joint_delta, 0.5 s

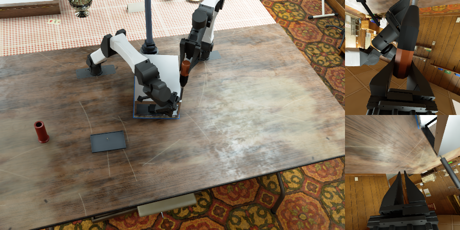R joints 21 41 51 57 60 -24, 524 -47 901, 24 63 -74, -83 53 19, 10. L joints 35 -1 88 22 90 0, 447 24 1079, 77 -55 -33, 58 81 0, 34. Camera 1401 -410 2071, -58 25 -78, 29 95 9

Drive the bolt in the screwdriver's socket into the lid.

L500498515485500499489
